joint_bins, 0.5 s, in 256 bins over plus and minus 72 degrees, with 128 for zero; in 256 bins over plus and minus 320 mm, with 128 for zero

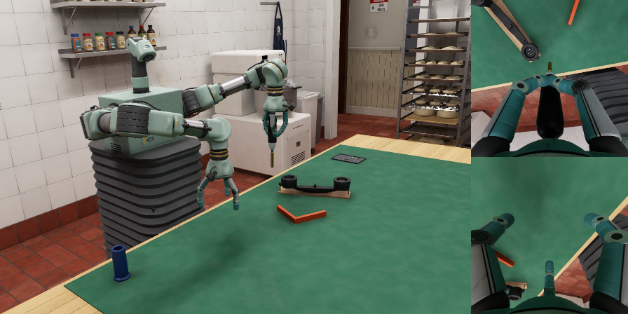R joints 103 18 -109 103 -106 86 61, 463 -44 118, 0 -1 -100, -100 7 0, 120, tips 0 -68 146, 59 34 147, -59 34 147. L joints 120 55 -104 109 -110 117 -57, 442 300 269, 0 -1 -100, 33 -94 0, 18, tips 0 5 145, 4 -4 145, -34 -21 146. Torso joints 300. Base. Camera 1364 -966 671, -64 71 -30, 75 66 -5

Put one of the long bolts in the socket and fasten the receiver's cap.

128 128 128 128 128 128 128 216 128 128 128 128 128 128 128 128 128 128 128 128 128 128 128 128 37 128 128 128 128 128 128 128 128 128 128 128 187 128
